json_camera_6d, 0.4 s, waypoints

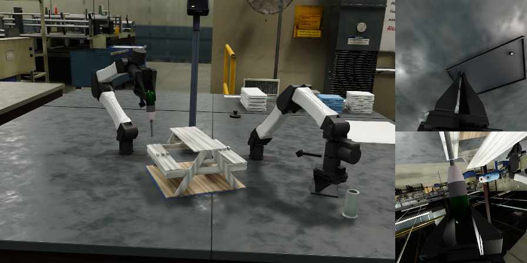R -188 -130 1529, 46 51 -73, 88 -11 47, 35. L 443 211 1426, -3 96 27, 83 -13 55, 6. Camera 589, 3 -96 -27
{"right": {"position": [-0.188, -0.130, 1.529], "rotation": [-0.157, 0.856, 0.493, 0.875, -0.110, 0.471], "gripper": 0.035}, "left": {"position": [0.443, 0.211, 1.426], "rotation": [-0.560, -0.243, 0.792, 0.828, -0.127, 0.546], "gripper": 0.006}}

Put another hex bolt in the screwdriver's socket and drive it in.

{"right": {"position": [-0.187, -0.130, 1.529], "rotation": [-0.158, 0.855, 0.494, 0.875, -0.110, 0.471], "gripper": 0.025}, "left": {"position": [0.442, 0.211, 1.426], "rotation": [-0.559, -0.243, 0.793, 0.828, -0.127, 0.545], "gripper": 0.005}}
